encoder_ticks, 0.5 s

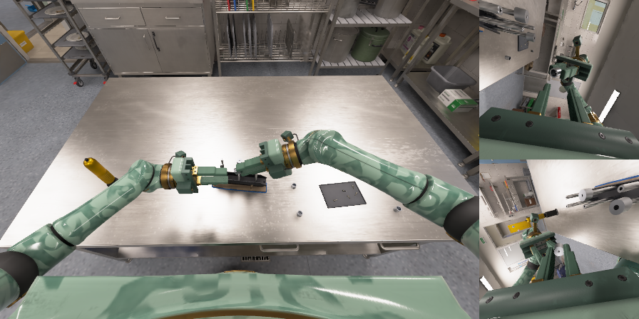R joints 43 40 -62 108 110 -52 52, 392 -9 991, -1 88 -47, 0 -47 -88, 18. L joints 19 38 -42 99 147 -60 11, 368 44 997, 0 -100 1, 0 1 100, 33. Torso joints 405. Base. Head 0 55. Camera 117 0 1432, 57 0 -82, 0 -100 0
2535,2502,1345,3272,3298,1461,2636,18,2263,2475,1571,3179,3725,1362,2169,33,405,0,0,2048,2048,2673

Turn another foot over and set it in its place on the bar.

2724,2473,1230,3251,3206,1276,2913,0,2264,2473,1569,3180,3722,1365,2170,33,405,0,0,2048,2048,2673
